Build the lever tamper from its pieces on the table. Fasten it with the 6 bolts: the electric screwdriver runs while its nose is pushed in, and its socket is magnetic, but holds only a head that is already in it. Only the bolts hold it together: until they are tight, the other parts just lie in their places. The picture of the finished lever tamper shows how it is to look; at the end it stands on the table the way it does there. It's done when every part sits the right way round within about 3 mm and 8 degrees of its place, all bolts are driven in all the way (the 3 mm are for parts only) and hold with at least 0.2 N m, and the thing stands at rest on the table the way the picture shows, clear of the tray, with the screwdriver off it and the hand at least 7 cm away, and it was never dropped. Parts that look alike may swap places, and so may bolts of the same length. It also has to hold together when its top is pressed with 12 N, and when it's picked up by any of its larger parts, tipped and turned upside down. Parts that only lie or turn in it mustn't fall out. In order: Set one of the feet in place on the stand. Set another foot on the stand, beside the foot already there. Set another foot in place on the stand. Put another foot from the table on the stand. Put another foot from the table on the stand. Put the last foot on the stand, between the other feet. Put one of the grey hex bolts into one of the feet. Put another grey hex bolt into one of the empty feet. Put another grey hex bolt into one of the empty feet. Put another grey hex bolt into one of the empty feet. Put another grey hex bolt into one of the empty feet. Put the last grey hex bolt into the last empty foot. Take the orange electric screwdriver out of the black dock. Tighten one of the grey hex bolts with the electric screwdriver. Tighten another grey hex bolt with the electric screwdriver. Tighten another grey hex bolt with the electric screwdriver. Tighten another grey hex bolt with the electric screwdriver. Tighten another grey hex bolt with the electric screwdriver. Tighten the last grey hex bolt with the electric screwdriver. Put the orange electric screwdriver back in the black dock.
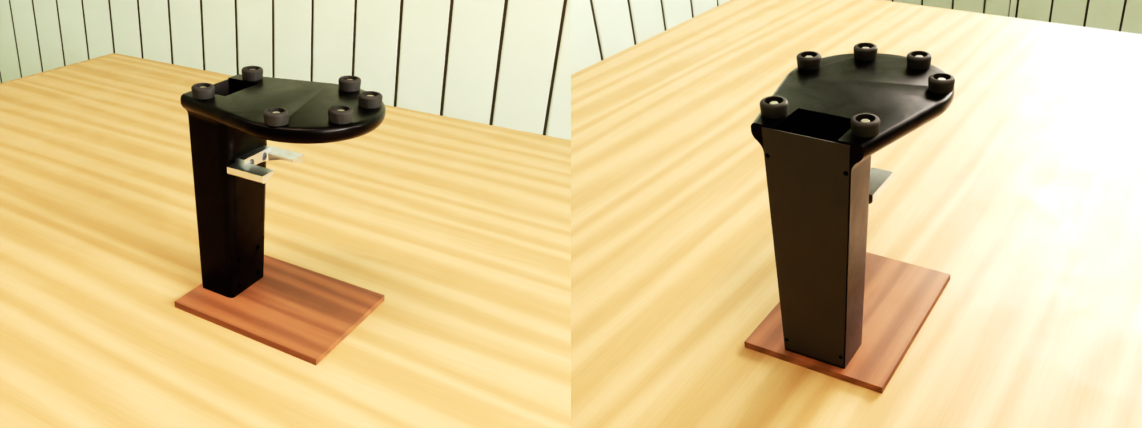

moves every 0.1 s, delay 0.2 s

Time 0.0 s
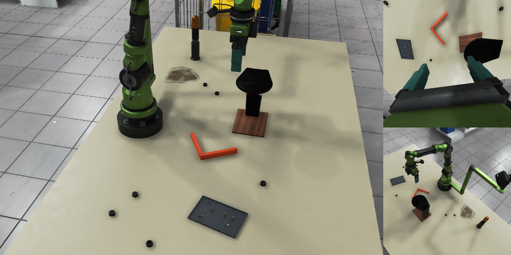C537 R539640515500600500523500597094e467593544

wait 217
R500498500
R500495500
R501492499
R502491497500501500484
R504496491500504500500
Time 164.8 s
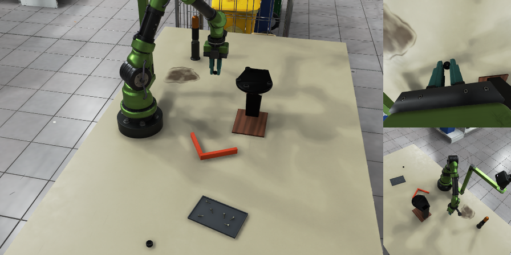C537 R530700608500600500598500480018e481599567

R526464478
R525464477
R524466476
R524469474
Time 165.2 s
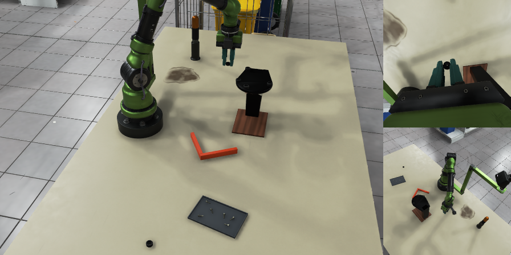C537 R542685599500600500598500480018e480598562

R525471472
R527473469
R528476467
R527480465
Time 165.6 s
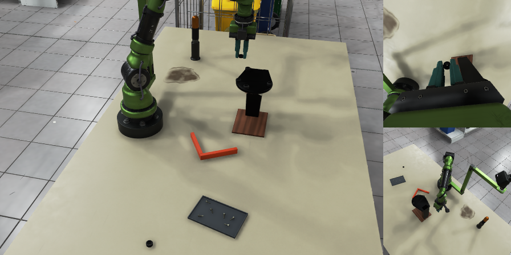C537 R553672587500600500598500480018e482598559

R526485463
R525494462
R522502464
R516508472
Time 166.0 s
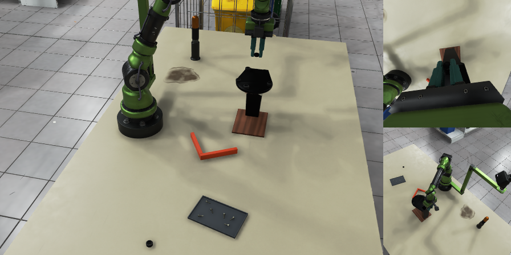C537 R565665571500600500598500480018e489600556

R510509480
R506508487499500500500
R503507493
hold
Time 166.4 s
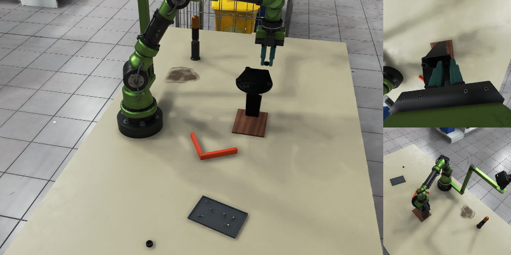C537 R570669562499600499598500480018e493603554

hold
hold
hold
R500500500
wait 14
R500501500
R500502501
R499504501
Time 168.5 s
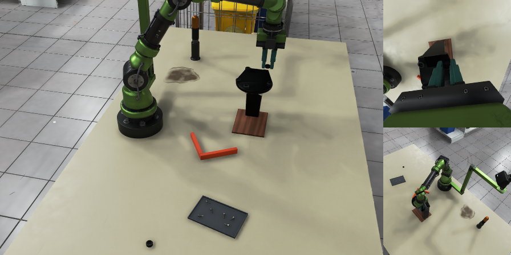C537 R571670561500600499598500480018e494603554

R499506500
R499507500
R499507501
R500506501
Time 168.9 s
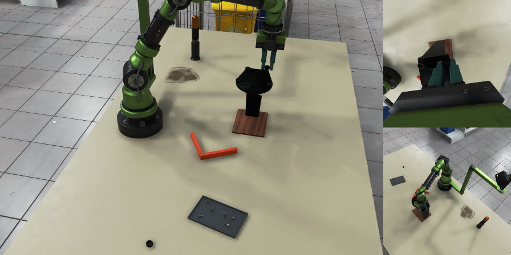C537 R570672561500600499598500480018e494603554

R500505500
R499504499
R499502499500500500509
R500501500
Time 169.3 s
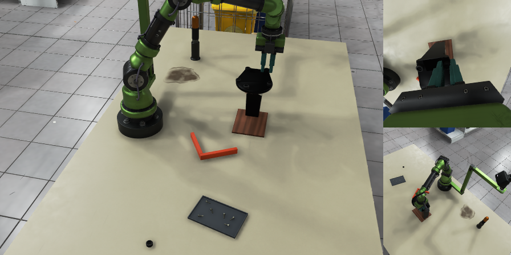C537 R570674561500600499598500480018e494603554

hold
hold
hold
hold
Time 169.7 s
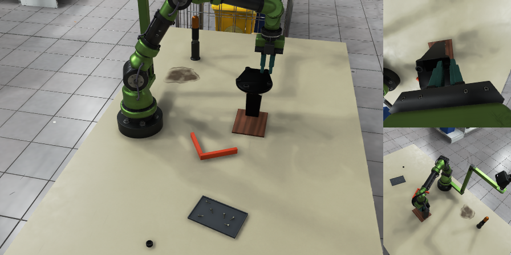C537 R570675561500600499598500480026e494603554

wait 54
R500499500
R501497500
R500493499
R499488496
R495484489
